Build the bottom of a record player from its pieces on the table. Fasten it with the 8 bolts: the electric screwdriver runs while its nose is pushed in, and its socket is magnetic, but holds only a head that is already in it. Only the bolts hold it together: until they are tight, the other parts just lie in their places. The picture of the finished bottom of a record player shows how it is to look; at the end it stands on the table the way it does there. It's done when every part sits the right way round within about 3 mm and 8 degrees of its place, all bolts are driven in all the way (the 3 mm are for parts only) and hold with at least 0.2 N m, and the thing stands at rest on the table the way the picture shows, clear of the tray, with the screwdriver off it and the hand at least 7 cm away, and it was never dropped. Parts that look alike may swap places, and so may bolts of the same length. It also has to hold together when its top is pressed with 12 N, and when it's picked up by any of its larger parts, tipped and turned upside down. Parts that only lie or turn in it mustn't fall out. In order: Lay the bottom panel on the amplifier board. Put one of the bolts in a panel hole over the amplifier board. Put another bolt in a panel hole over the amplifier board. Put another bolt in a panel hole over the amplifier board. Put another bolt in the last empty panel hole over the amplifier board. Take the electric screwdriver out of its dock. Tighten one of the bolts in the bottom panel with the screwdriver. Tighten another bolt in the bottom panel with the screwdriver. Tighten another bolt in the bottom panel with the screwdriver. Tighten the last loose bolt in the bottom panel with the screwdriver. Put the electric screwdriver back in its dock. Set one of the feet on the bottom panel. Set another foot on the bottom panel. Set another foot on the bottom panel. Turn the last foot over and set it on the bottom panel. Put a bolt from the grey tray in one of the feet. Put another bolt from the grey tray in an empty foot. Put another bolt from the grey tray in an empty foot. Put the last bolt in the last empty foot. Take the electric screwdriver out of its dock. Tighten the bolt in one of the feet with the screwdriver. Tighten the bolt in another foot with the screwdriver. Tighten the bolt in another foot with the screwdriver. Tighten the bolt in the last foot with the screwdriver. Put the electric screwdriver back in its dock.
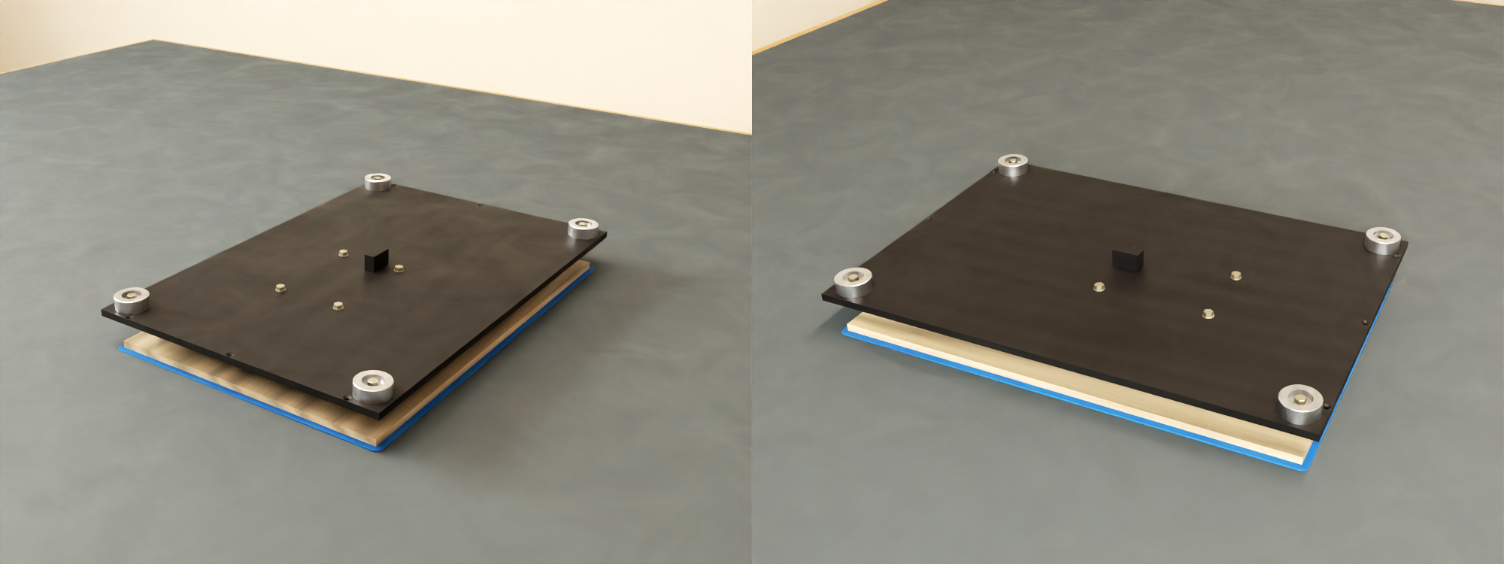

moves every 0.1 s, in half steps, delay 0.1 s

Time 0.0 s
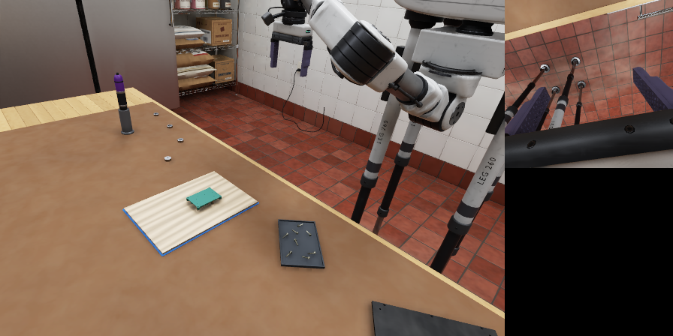C532 R531557481500600500433500574110e555526399

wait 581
R500500496500498500500
R501500492500496500500
R496502474500488500460
R490504447500476500460
R485502414500464500460
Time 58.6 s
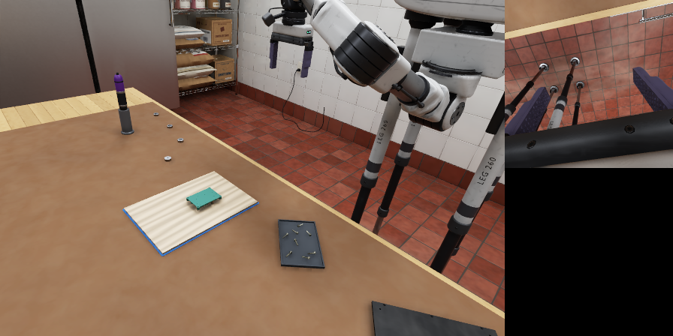C532 R531557477500600500428500570110e556526397

R483498388500452500500
R482498374500446500460
R483498368500444500460
R487498370500444500460
R492498375498444500460
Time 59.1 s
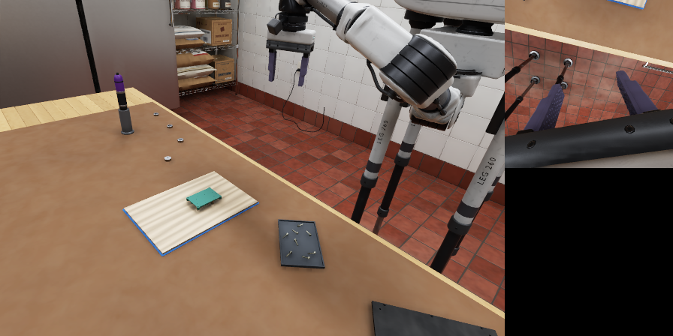C532 R527557447500600501405500531065e571528377

R496498379498444500471
R496498383498444500500
R497500385500444500500
R501502386500444500500
R503502386500444500500
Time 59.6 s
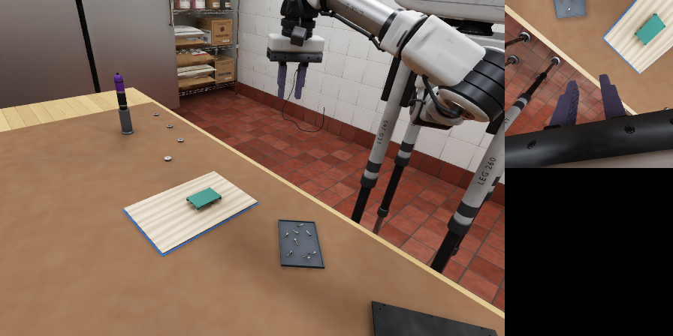C532 R526557416500600501402500481029e591529364

R501502388498444500500
R501502390498444500500
R505500390498444500500
R513496391500444500500
R519494393500444500500
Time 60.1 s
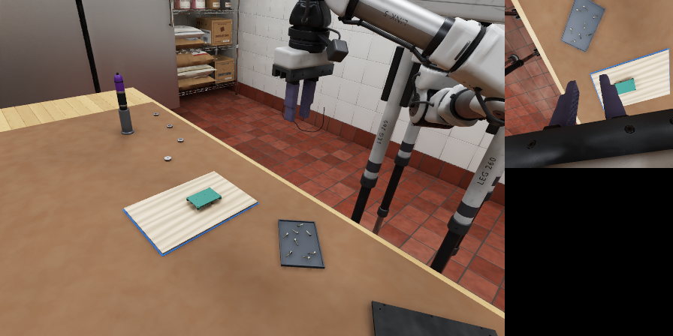C532 R528557387500600500424500435029e606530359

R525496398498444500500
R530500404498444500500
R532506408500444500500
R534514408500444500500
R536532411500444500500
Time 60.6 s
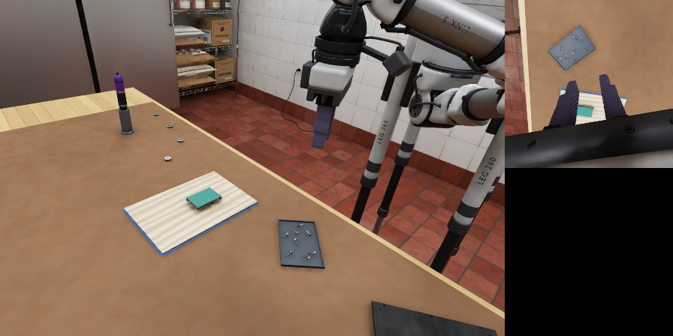C532 R535557362500600501465501406029e619529357

R539552413498444500500
R545568415498444500500
R549572414500444500500
R553570418500444500500
R559570423500444500500
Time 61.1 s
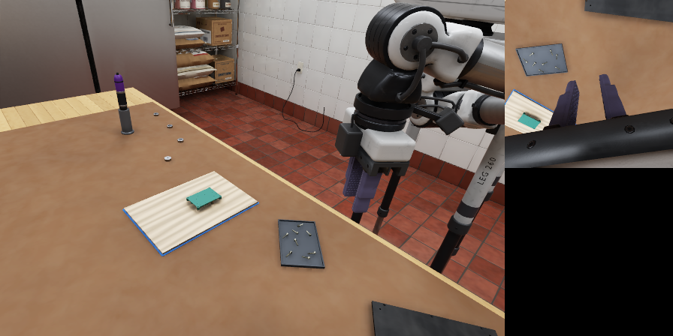C532 R547572339500600501516501401029e632534355

R560568429500444500500
R562568431500444500500
R560568433498444500500
R559572437498444500500
R563574437500444500500
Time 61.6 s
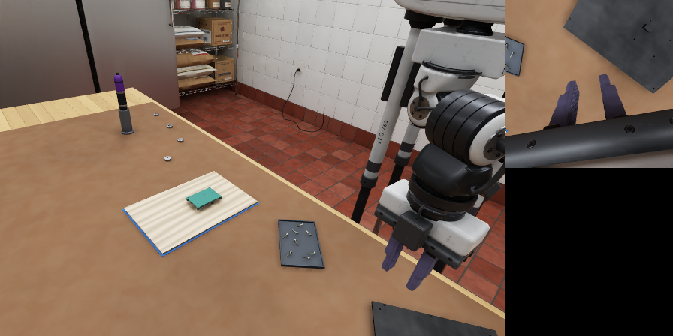C532 R563590321500600501562500422029e645541355

R567572437500444500500
R570570436500446500500
R568572435500446500500
R561574443500452498500
R548570456498462500500
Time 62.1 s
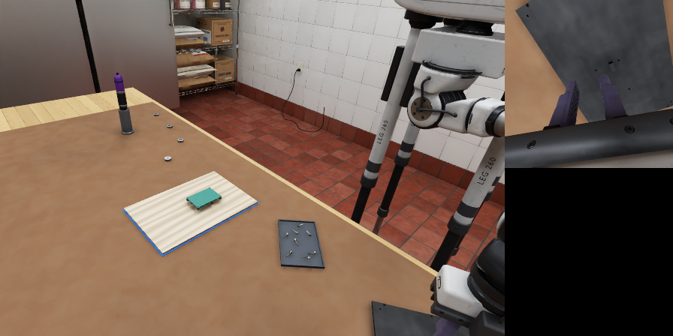C532 R580609305500600502592501461029e654550356

R531566470498474500500
R515564485498486500500e504538498
R505552492
R500532498500498500500
R500512498
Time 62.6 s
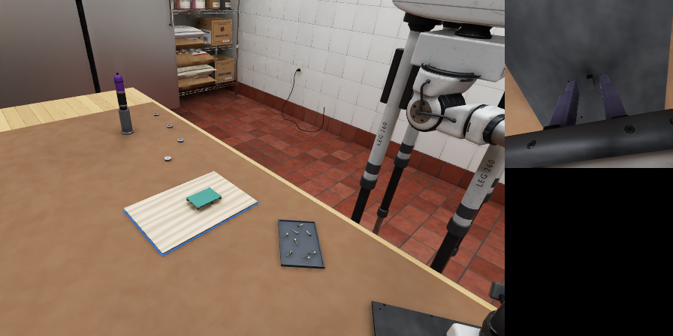C532 R586625299500600501597500477029e657559355

hold
hold
hold
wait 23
R500502500
R500504498
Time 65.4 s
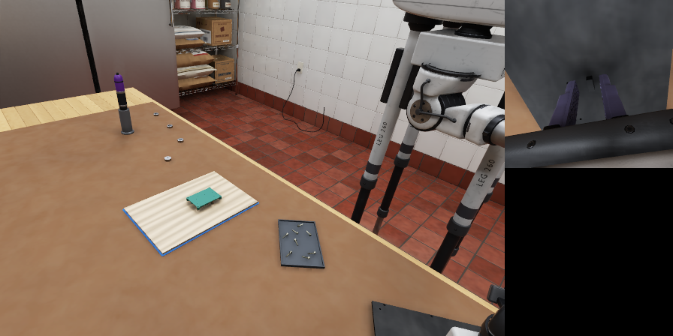C532 R586626299500600501597500477029e656560355

R500510496
R502516496498502500500
R502516496
R500512498
R498506498
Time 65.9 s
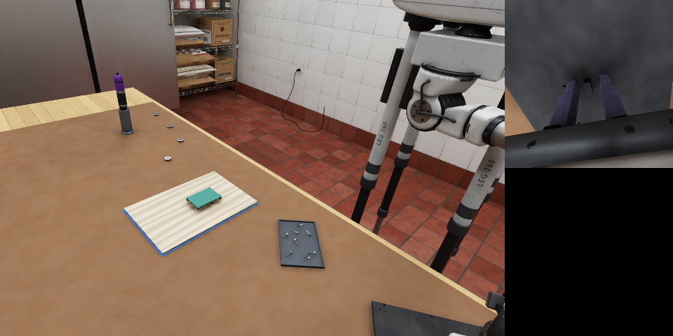C532 R586629298500600500597500476029e656561355

hold
hold
R500500500500500500472
hold
hold
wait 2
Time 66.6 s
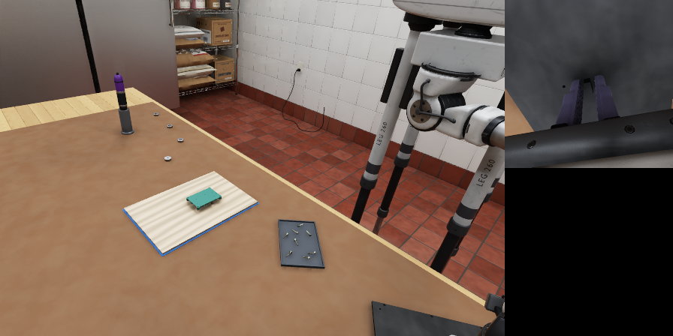C532 R586630298500600500597500476018e656562355

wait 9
R500498500
R500492500
R500476500e500476500
R500458500e500458500
R500444500e500444500
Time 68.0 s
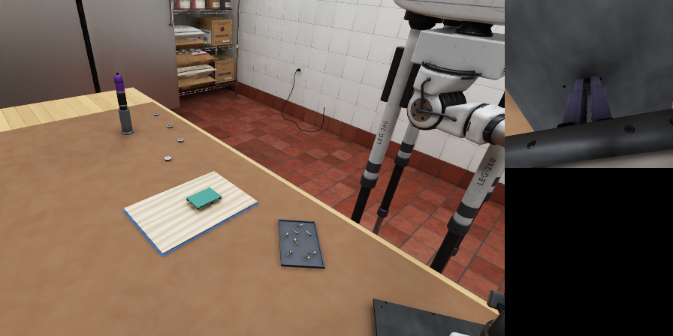C532 R586627298500600500597500476008e656560355

R500442500e500442500
R500440500e500440500
R500444500e500444500
R500456500
R500472500e502472500
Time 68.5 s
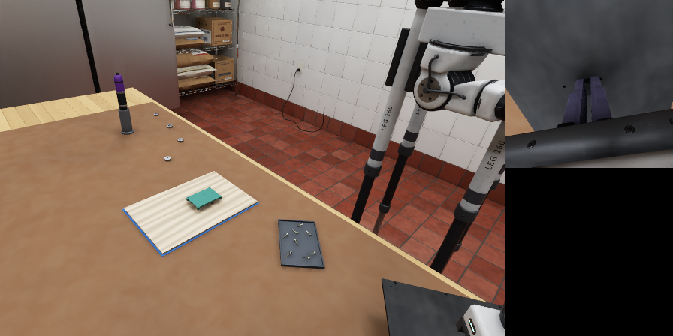C532 R586612298500600500597500476008e656545355

hold
hold
hold
hold
hold
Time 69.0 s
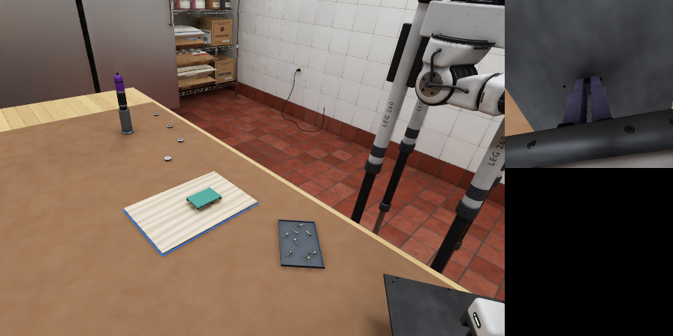C532 R586610298500600500597500476008e656542355

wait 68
R500498500
R498498502500502500500
R494498505500506500500
R480498518498516500500
R465498533498530500500
R450498550500546500500
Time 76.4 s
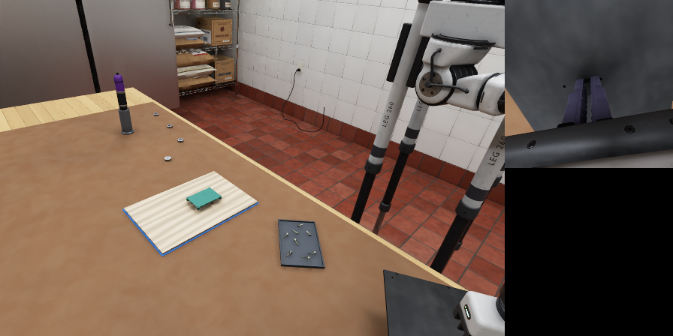C532 R584610301500600499595500469008e656541355

R439498563502558500500
R432500569500564500500
R430502568500566500500
R428500570500566500500
R428500574502566500500
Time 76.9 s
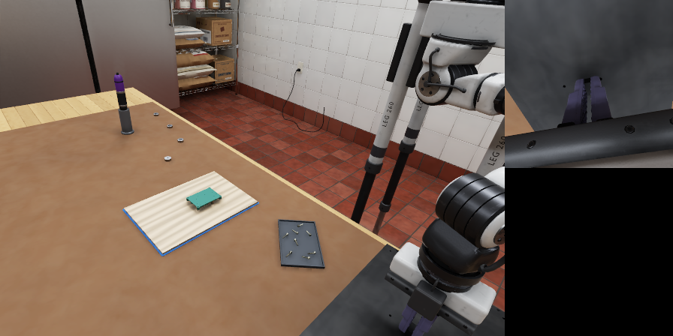C532 R567610317500600499565499424008e650541353

R428500572502566500500
R428500570500566500500
R428498568500566502500
R426496570500566502500
R426496570500564500500
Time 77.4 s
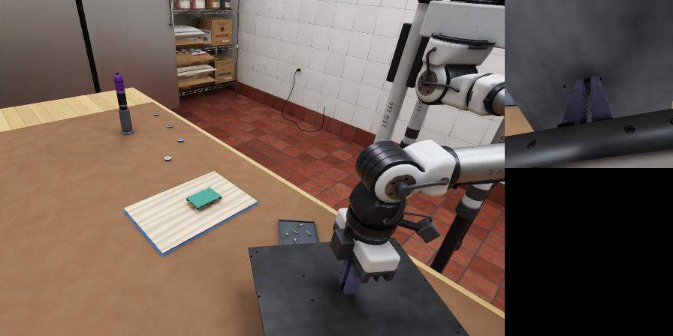C532 R548610335499600500510500400008e638541351

R428498570500564500500
R430500570502566500500
R432500571502566500500
R430498572500566502500
R428496574500566502500e425510508
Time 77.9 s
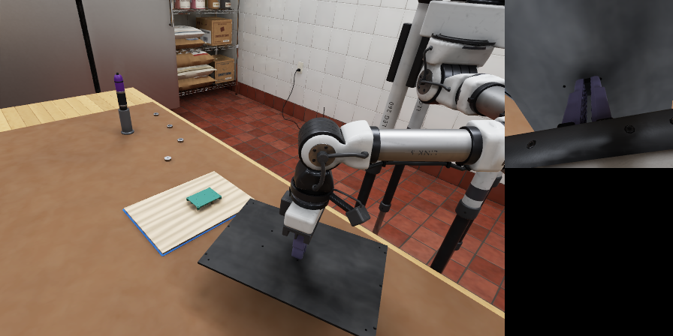C532 R529610353500600501452500412008e621542350

R425496576500566500500
R426500574500564500500
R426502572500564502500
R426500570500566502500
R428498570500566500500
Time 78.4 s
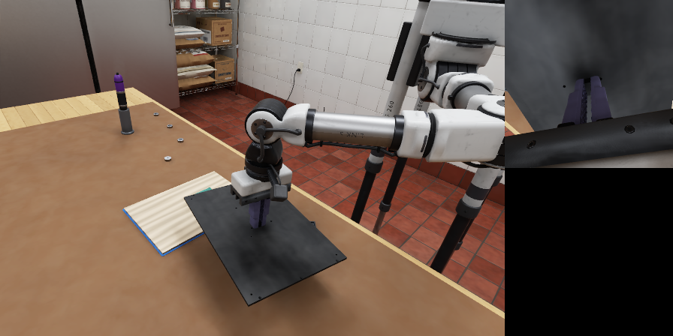C532 R509610372499600501411499455008e600544353

R430500568500566500500
R430500570500566500500
R428500572500566502500
R428498574500566502500
R428496572500564500500
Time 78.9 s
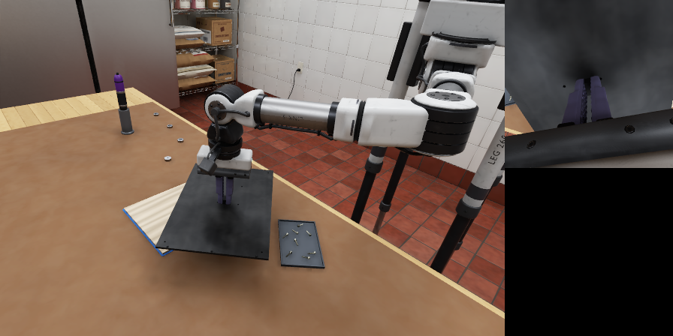C532 R491610390500600501401499514008e579545363

R430496570500564500500
R432500567500564500500
R441516557500558502500
R450534548500546502500
R467550531500530500500
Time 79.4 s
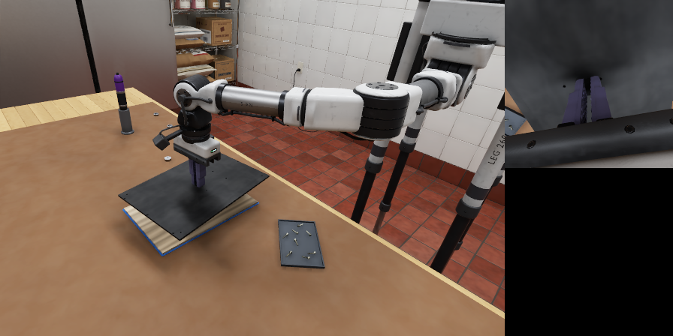C532 R473612407500600501423499564008e560547378

R483558517500516500500
R496548506
R500528502500502500500
R500510500
hold
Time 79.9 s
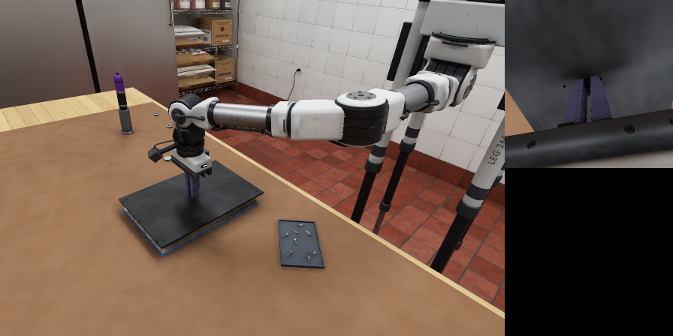C532 R470623411500600501431499572008e555553383

hold
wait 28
R500500500
R500502500500502500500
R500504500
R498504500498500502500
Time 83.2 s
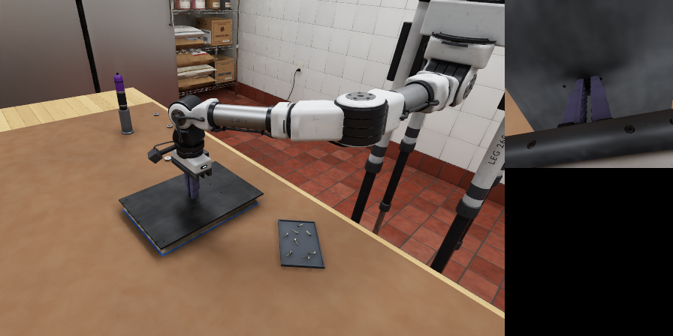C532 R470624410500600501431499573008e555553384

R498504500
hold
R500502502
hold
hold
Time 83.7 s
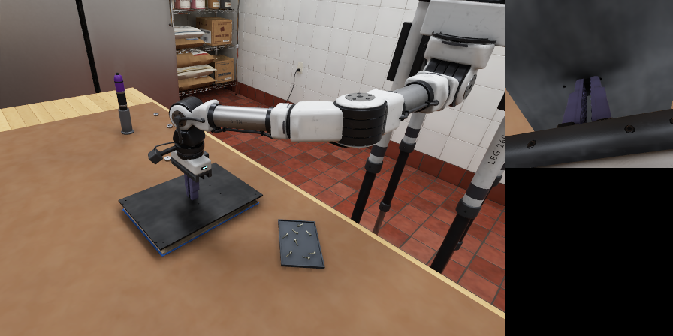C532 R469625410500600500431500573008e555554384

hold
hold
hold
hold
hold
hold
hold
hold
hold
hold
hold
hold
hold
hold
hold
hold
hold
hold
hold
hold
hold
hold
R500498500
R498496500
hold
R498498500
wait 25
R500498498
hold
hold
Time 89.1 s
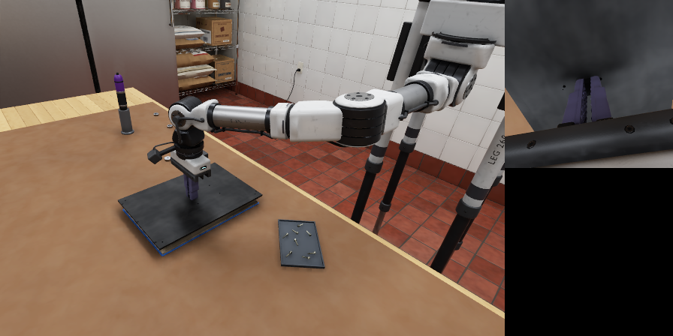C532 R469625410500600500431499573008e555554384

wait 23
R500500500500500500514
R500500500500500500511
hold
hold
hold
hold
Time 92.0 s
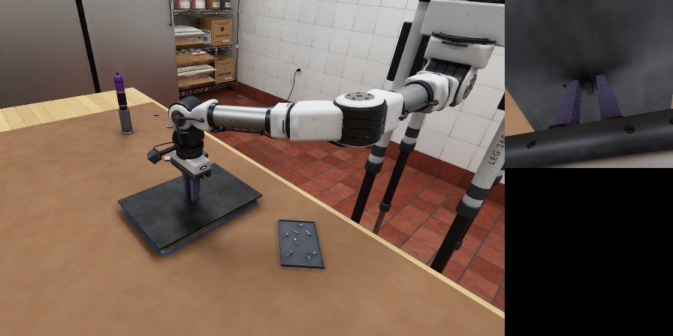C532 R469625410499600500431499573022e555553384

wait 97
R500496500
R502488500500500498493
R512470497502494496500
R527454492506486495500
R552454482511476491500
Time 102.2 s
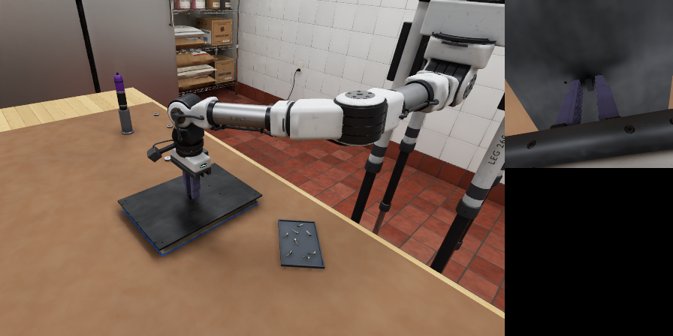C532 R470622410501600501430500572019e555552384

R578470474517466483500e555504440
R595484470524458482500
R601492466528454482500
R603494464529452484500
R607500467531452487500
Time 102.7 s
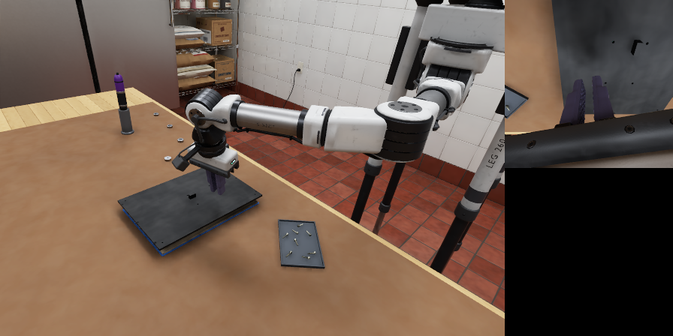C532 R490614404509598519412499547012e571553368

R605502469531452489500
R603502468533452491500
R605500467533452495500
R607500463534452497500
R609500465534454501500
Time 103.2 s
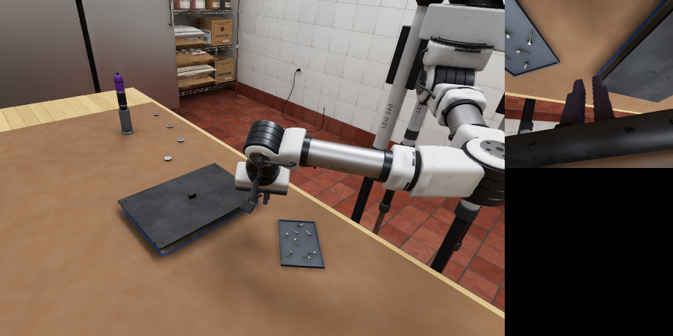C532 R517614396502588547400500505012e605562353

R607500469532454503500
R593512474528460504500
R574528480522468504500
R547546488514480503500
R525558494508490501500
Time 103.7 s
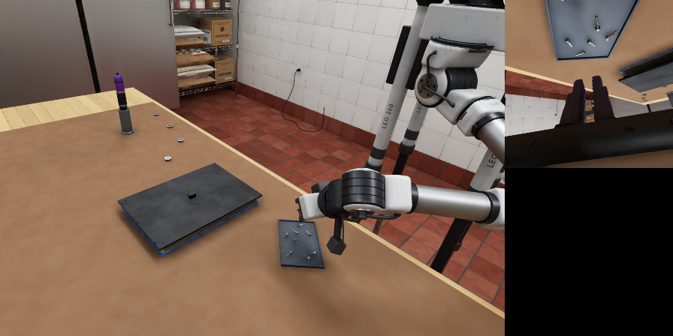C532 R542616388478573565405500468012e645576356

R508552497
R500534500
R498514500
R500504500
hold
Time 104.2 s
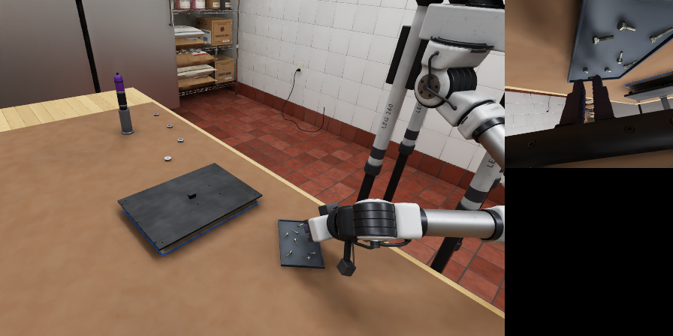C532 R544627388474570566407501464012e649582359

hold
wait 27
R500502500
R500506502500498500500
R500512502
R502518502500498502500
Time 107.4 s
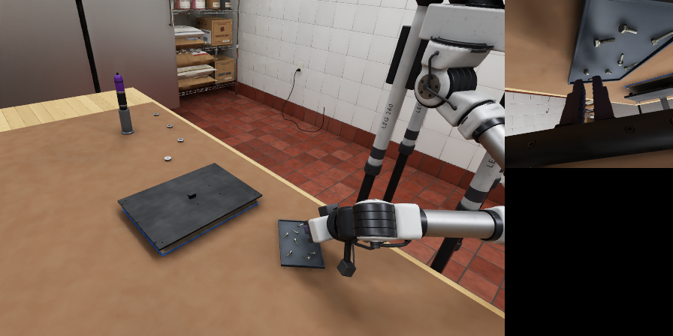C532 R545627388474571566407501463012e649582359

R502518500
R500512500
R498506498
R500504500
hold
R500504500498498500495
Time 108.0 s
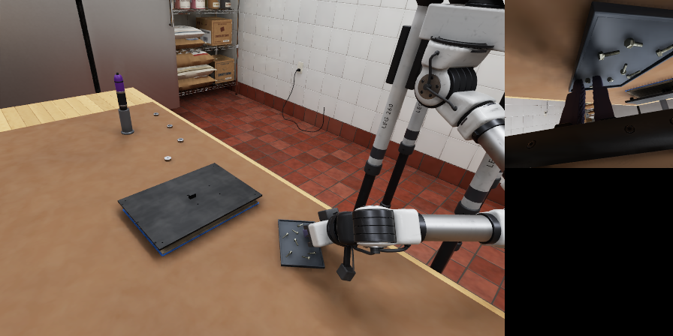C532 R545630388473570566407500462012e650584360

hold
hold
hold
R498504498500500500497
hold
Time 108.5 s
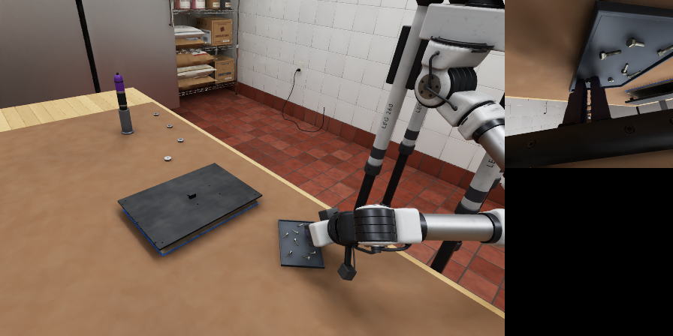C532 R545630388473571565408500462007e651584360

R498500500
R498494500
R498486500
R500480500
R500480500
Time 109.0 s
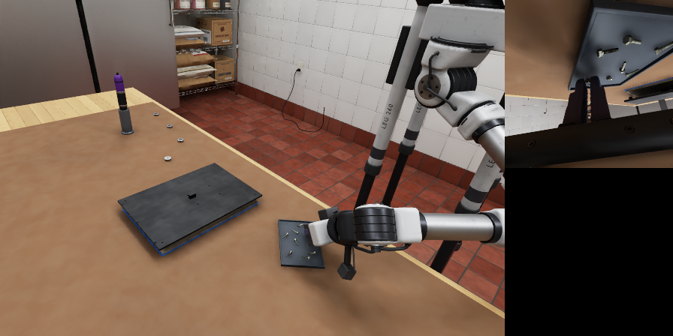C532 R545629388473571565408500462006e650584360

hold
hold
R500500502
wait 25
R498498500
R492490501496500498500
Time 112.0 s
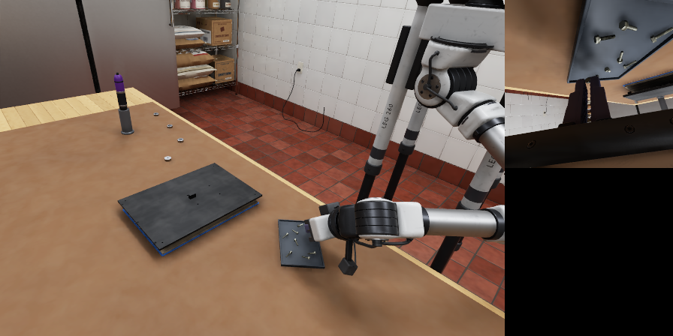C532 R545626388473571565408500462006e650582360

R481478506490502495500
R461458515483504493500
R440448523473504490500
R421454532461506485500
R409468537453506482500
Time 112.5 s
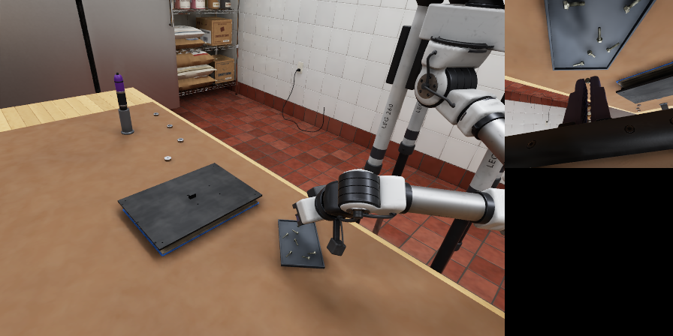C532 R537619390478579557407500464006e640573354

R401482536449508482500
R399494534449508482500
R399500534449506484500
R399502536449506484500
R397502536449506484500
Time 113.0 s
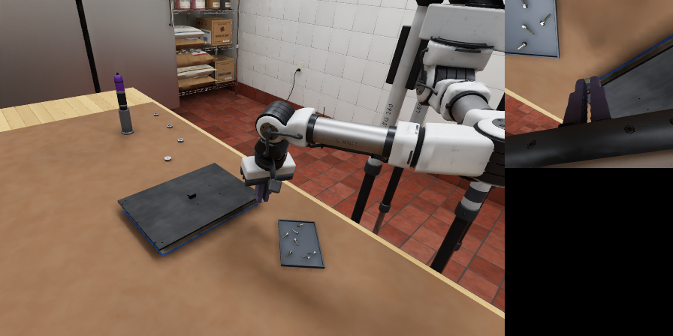C532 R512615399497598518405502469006e597549354

R397502534449506484500
R399502532449506486500
R401504532447506486500
R401502534447506486500
R405502534451506488500
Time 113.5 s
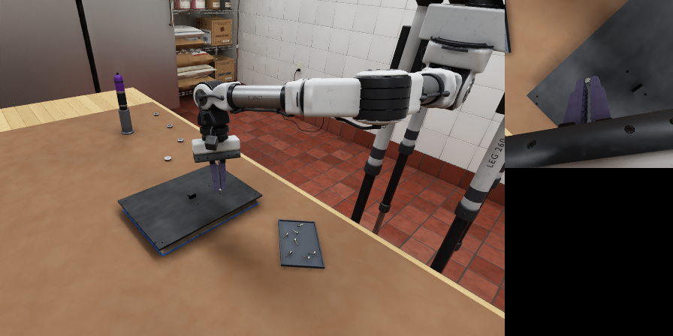C532 R485615408511596473404504473006e557540383

R419502527459504491500
R440508519468504493500
R465524507480502496500
R486538501
R496536496
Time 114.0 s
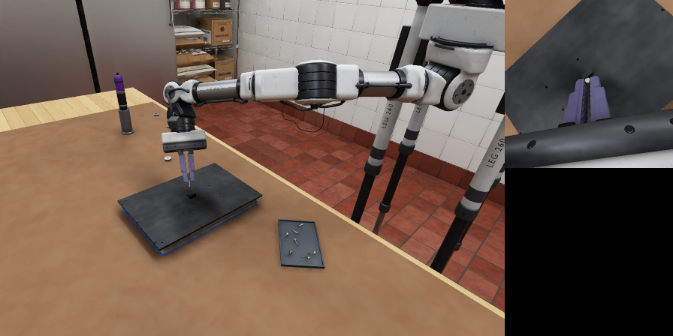C532 R466617415517581444403504475006e538547417

R498522496
R500510496
hold
hold
hold
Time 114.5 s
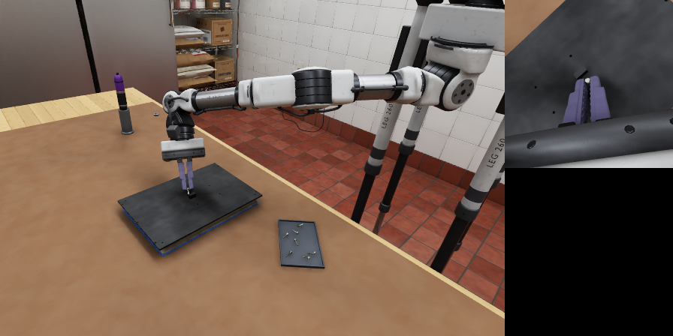C532 R466622414518580443403504475006e538551419

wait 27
R498502500
R498504498
R496506498
hold
R498504500
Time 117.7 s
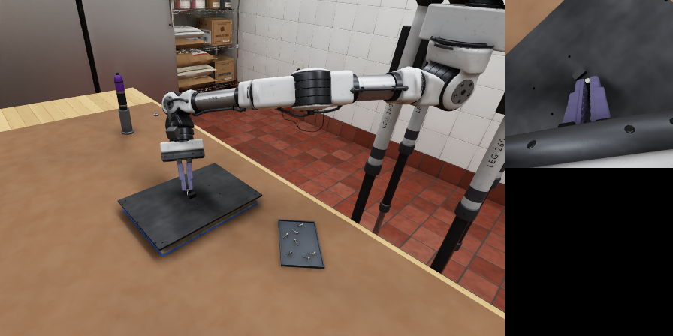C532 R465622414518580443403504475006e538551419

hold
hold
hold
hold
R500506500500502500500
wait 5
R500504500
R500502500
R500500498
